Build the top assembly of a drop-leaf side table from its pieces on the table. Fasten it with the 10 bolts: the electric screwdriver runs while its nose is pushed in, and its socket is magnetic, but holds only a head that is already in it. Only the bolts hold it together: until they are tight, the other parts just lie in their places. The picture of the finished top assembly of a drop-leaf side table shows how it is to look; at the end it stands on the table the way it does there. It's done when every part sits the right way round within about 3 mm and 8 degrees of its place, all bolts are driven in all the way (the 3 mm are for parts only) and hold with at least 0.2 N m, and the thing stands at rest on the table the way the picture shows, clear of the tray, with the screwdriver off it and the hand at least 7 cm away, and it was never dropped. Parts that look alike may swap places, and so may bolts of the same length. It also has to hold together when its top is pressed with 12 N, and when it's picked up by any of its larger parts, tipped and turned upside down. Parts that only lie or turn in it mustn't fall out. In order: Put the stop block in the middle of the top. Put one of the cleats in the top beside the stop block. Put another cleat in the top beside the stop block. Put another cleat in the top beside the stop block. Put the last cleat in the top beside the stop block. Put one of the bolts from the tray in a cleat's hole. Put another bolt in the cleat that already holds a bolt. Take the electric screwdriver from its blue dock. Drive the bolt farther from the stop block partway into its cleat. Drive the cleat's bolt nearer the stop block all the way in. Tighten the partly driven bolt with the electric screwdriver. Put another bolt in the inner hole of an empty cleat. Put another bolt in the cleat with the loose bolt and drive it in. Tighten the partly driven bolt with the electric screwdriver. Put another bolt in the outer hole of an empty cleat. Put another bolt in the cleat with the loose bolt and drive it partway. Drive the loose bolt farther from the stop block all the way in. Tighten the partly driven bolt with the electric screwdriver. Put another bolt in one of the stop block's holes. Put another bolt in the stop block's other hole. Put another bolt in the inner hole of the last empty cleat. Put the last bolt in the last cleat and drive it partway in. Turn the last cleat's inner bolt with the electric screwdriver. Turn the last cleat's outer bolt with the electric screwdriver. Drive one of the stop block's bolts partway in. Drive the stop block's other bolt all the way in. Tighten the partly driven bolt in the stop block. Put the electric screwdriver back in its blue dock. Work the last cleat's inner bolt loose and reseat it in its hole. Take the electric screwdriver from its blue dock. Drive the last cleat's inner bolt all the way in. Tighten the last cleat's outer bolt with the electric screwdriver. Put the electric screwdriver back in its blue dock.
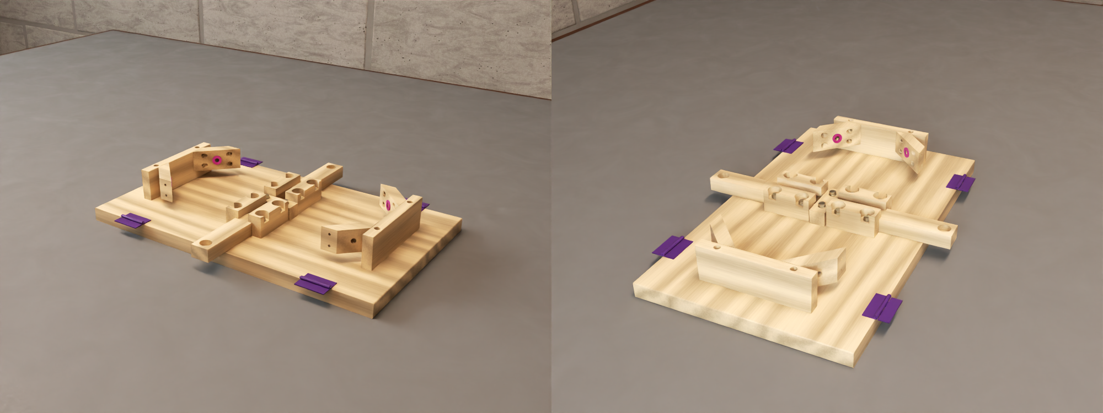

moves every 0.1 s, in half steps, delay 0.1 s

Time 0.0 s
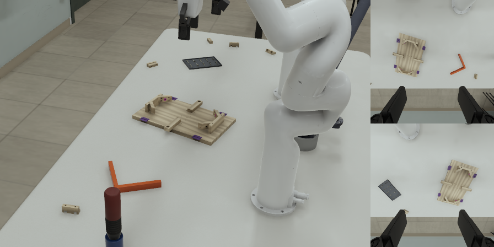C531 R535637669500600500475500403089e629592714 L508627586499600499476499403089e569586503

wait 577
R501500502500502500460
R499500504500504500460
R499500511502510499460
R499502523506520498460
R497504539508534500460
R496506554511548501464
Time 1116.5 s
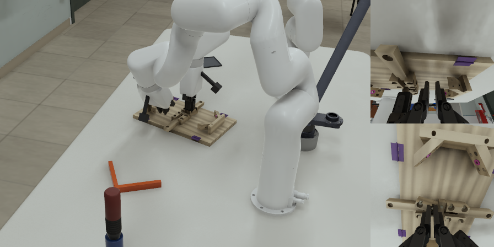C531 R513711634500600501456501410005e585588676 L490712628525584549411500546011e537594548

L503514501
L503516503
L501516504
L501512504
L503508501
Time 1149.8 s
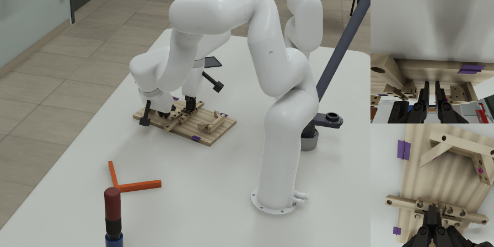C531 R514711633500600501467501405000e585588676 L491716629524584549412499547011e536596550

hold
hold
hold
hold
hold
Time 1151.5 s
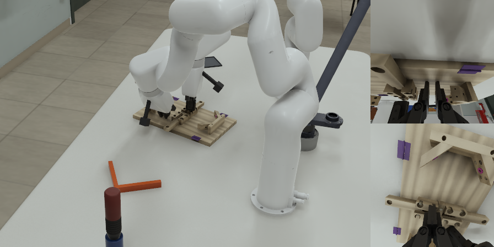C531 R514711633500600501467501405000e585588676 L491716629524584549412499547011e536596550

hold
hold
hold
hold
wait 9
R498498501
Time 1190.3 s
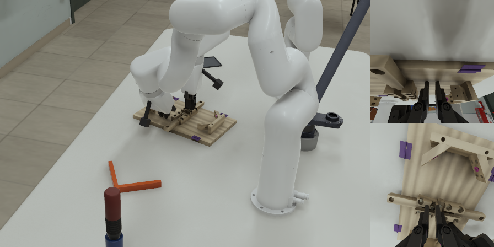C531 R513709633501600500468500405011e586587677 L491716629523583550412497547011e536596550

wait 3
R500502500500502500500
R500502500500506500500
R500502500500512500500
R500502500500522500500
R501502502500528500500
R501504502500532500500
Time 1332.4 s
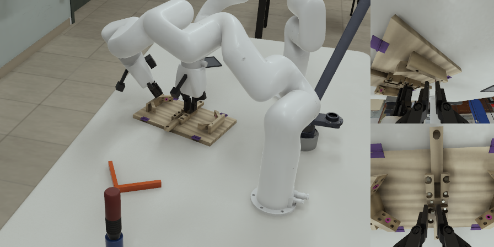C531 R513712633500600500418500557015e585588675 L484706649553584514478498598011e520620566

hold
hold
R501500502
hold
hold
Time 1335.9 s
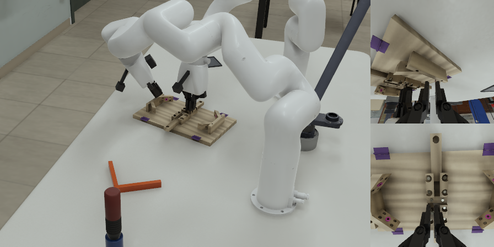C531 R513711634495599491418501557006e589586676 L484706649553584514478498598011e520620566

hold
hold
hold
hold
hold
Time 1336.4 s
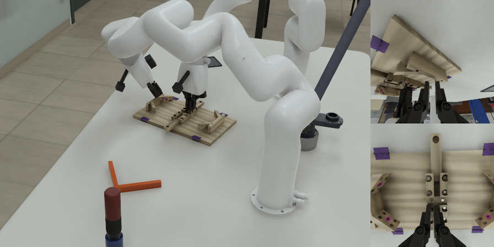C531 R513711634495599491418501557006e589586676 L484706649553584514478498598011e520620566

hold
hold
hold
hold
hold
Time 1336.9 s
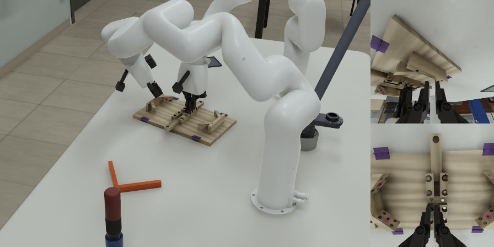C531 R513711634495599491418501557006e589586676 L484706649553584514478498598011e520620566

hold
hold
hold
hold
hold
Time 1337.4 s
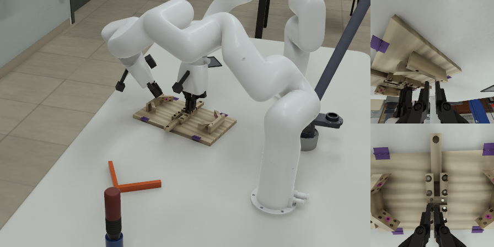C531 R513711634495599491418501557006e589586676 L484706649553584514478498598011e520620566

hold
hold
hold
hold
hold
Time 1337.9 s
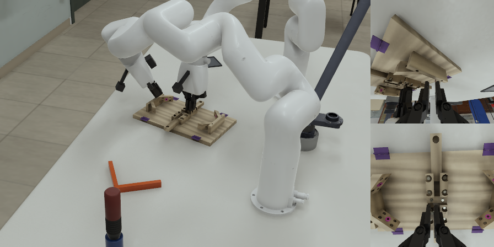C531 R513711634495599491418501557006e589586676 L484706649553584514478498598011e520620566

hold
hold
hold
hold
hold
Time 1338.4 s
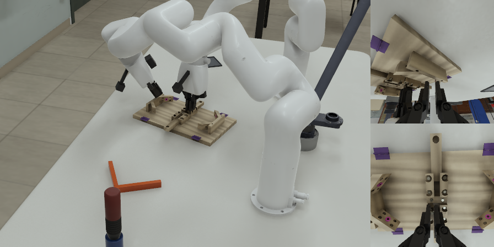C531 R513711634495599491418501557006e589586676 L484706649553584514478498598011e520620566

hold
hold
hold
hold
hold
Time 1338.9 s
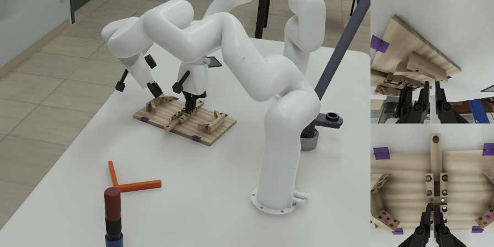C531 R513711634495599491418501557006e589586676 L484706649553584514478498598011e520620566

hold
hold
hold
hold
hold
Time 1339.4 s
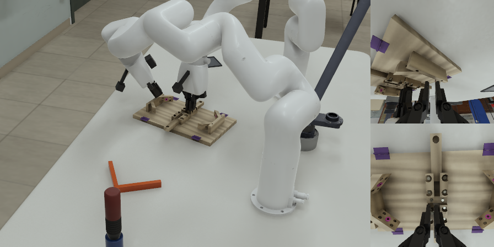C531 R513711634495599491418501557006e589586676 L484706649553584514478498598011e520620566

hold
hold
hold
hold
hold
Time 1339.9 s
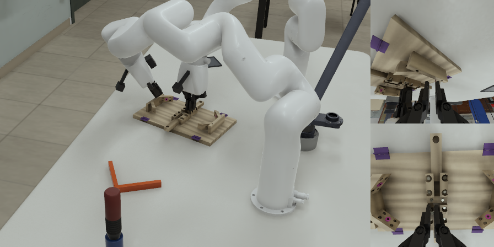C531 R513711634495599491418501557006e589586676 L484706649553584514478498598011e520620566

hold
hold
hold
hold
hold
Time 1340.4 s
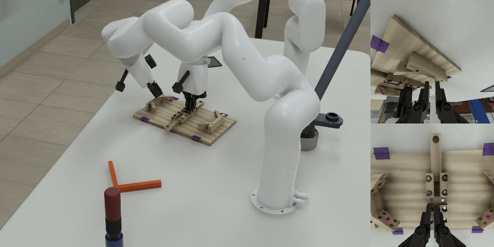C531 R513711634495599491418501557006e589586676 L484706649553584514478498598011e520620566

hold
hold
hold
hold
hold
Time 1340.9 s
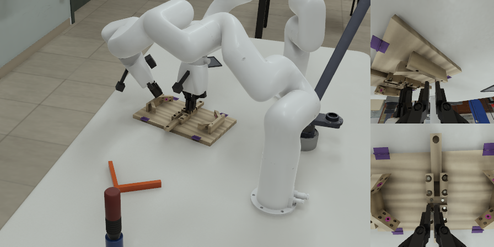C531 R513711634495599491418501557006e589586676 L484706649553584514478498598011e520620566

hold
hold
hold
hold
hold
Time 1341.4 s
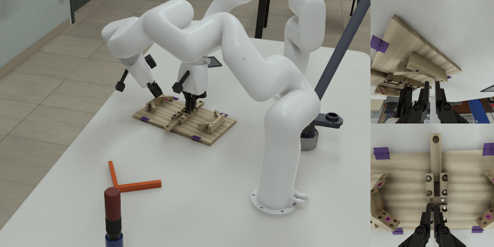C531 R513711634495599491418501557006e589586676 L484706649553584514478498598011e520620566

hold
hold
hold
hold
hold
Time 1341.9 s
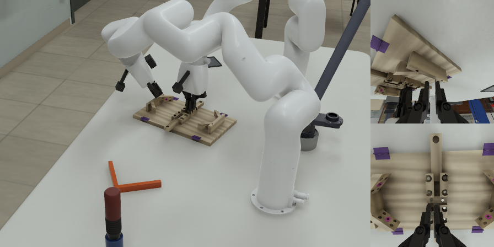C531 R513711634495599491418501557006e589586676 L484706649553584514478498598011e520620566

hold
hold
hold
hold
hold
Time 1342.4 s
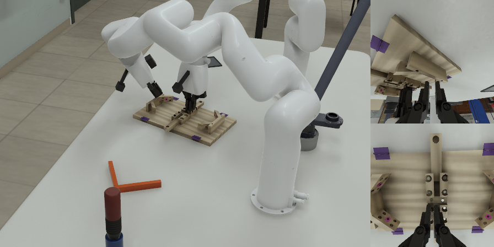C531 R513711634495599491418501557006e589586676 L484706649553584514478498598011e520620566

hold
hold
hold
hold
hold
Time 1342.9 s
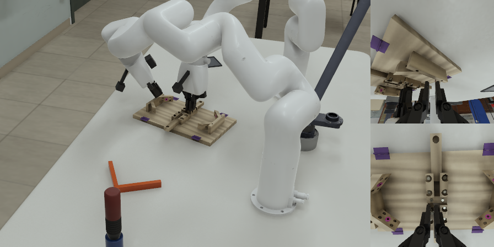C531 R513711634495599491418501557006e589586676 L484706649553584514478498598011e520620566

hold
hold
hold
hold
R500500500500500500500
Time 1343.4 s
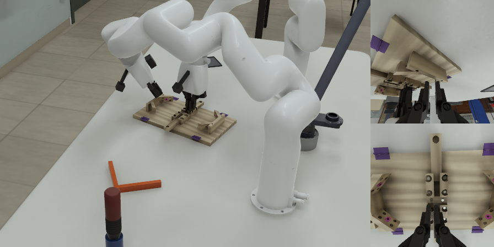C531 R513711634495599491418501557006e589586676 L484706649553584514478498598011e520620566

hold
R501500502498500501500
R501500502497500503500
R501500502497500503500
hold
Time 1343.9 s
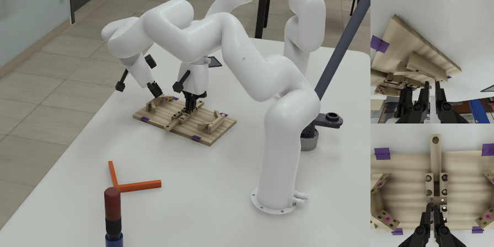C531 R513711634493599489418500557006e589586677 L484706649553584514478498598011e520620566

R500500500498500501500
hold
hold
hold
hold
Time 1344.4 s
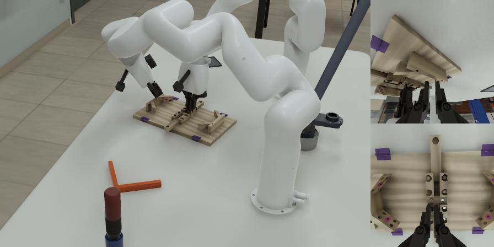C531 R513711634493599489418501557006e589586677 L484706649553584514478498598011e520620566

hold
hold
hold
hold
hold
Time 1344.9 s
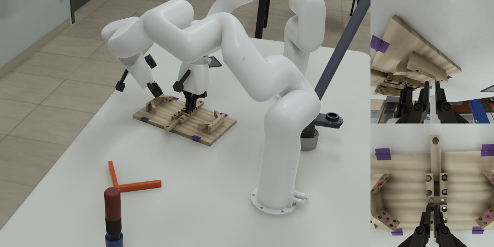C531 R513711634493599489418501557006e589586677 L484706649553584514478498598011e520620566

hold
hold
hold
hold
hold
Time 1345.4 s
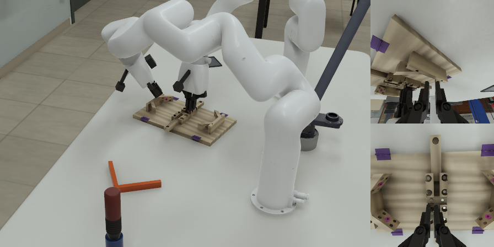C531 R513711634493599489418501557006e589586677 L484706649553584514478498598011e520620566

R502500499498500501500
hold
R503498501496500501500
R503498501496500501500
R500498500497500503500
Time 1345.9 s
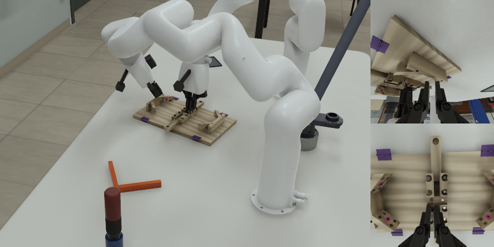C531 R514711634492599487418501557006e590586677 L484706649553584514478498598011e520620566

hold
hold
R500498500498500501500
hold
hold
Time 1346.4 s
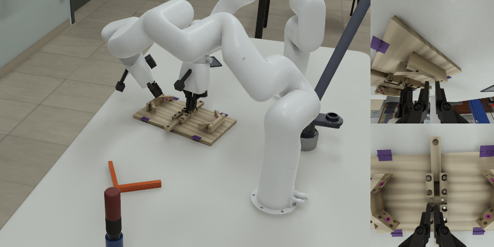C531 R514711634491599486418501557006e590586677 L484706649553584514478498598011e520620566

hold
hold
hold
hold
hold
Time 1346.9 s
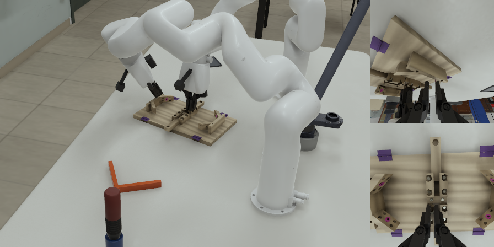C531 R514711634491599486418501557006e590586677 L484706649553584514478498598011e520620566

hold
hold
hold
hold
hold
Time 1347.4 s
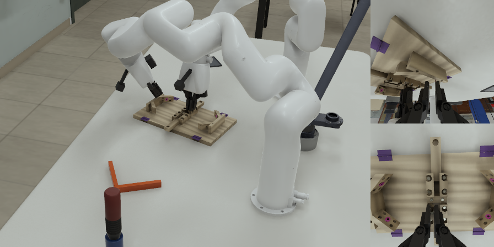C531 R514711634491599486418501557006e590586677 L484706649553584514478498598011e520620566

R498498501498500501500
R498498501496500501500
hold
R497498499497500503500
R499498498497500503500
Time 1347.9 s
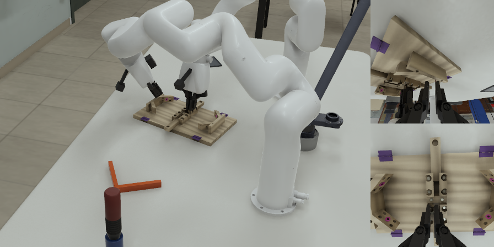C531 R514711634490598484418501557006e591586677 L484706649553584514478498598011e520620566

R499498498497500503500
hold
hold
R499500498498500501500
hold
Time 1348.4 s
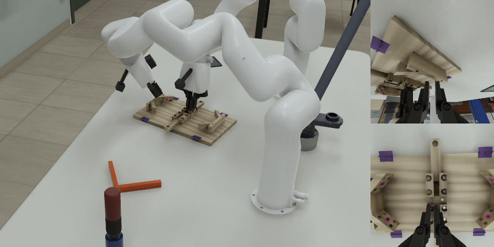C531 R514711634490598483418501557006e591586677 L484706649553584514478498598011e520620566

hold
hold
hold
hold
hold
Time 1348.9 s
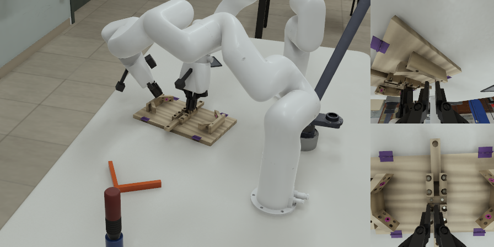C531 R514711634490598483418501557006e591586677 L484706649553584514478498598011e520620566

hold
hold
hold
hold
hold
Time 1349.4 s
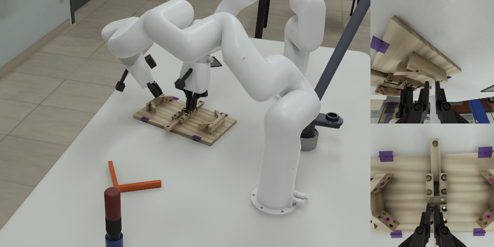C531 R514711634490598483418501557006e591586677 L484706649553584514478498598011e520620566

hold
hold
hold
hold
hold
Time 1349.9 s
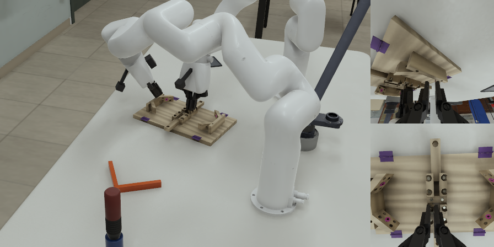C531 R514711634490598483418501557006e591586677 L484706649553584514478498598011e520620566

hold
hold
hold
hold
hold
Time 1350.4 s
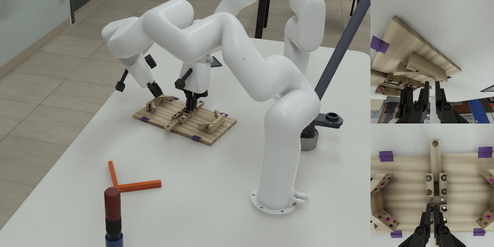C531 R514711634490598483418501557006e591586677 L484706649553584514478498598011e520620566

hold
hold
hold
hold
hold
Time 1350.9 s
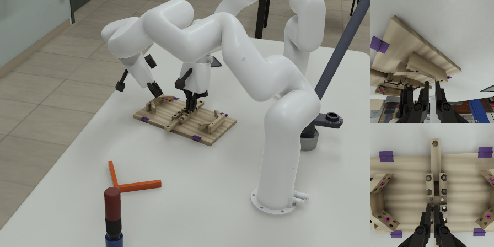C531 R514711634490598483418501557006e591586677 L484706649553584514478498598011e520620566

hold
hold
hold
hold
hold
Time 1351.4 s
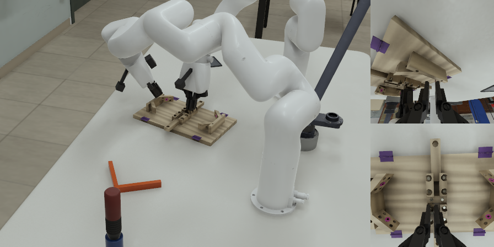C531 R514711634490598483418501557006e591586677 L484706649553584514478498598011e520620566

hold
hold
hold
hold
hold
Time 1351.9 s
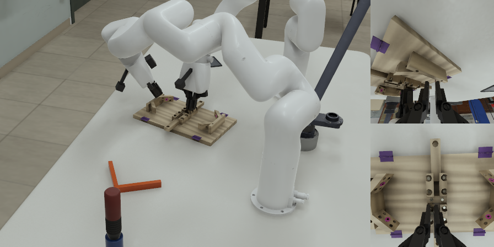C531 R514711634490598483418501557006e591586677 L484706649553584514478498598011e520620566

hold
hold
hold
hold
hold
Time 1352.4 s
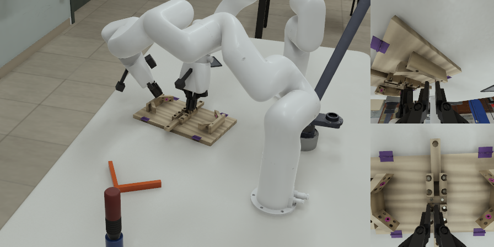C531 R514711634490598483418501557006e591586677 L484706649553584514478498598011e520620566

hold
hold
hold
hold
hold
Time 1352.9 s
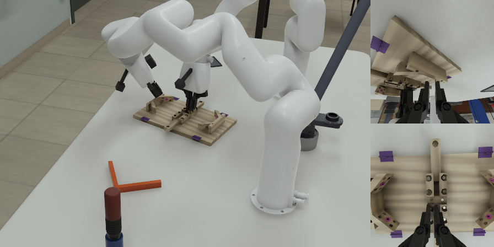C531 R514711634490598483418501557006e591586677 L484706649553584514478498598011e520620566

hold
hold
hold
hold
hold
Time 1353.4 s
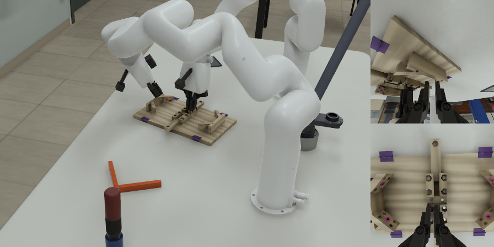C531 R514711634490598483418501557006e591586677 L484706649553584514478498598011e520620566

hold
hold
hold
hold
hold
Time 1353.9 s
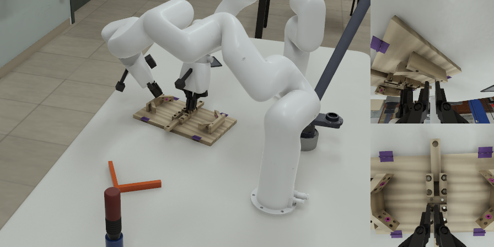C531 R514711634490598483418501557006e591586677 L484706649553584514478498598011e520620566

hold
hold
hold
hold
hold
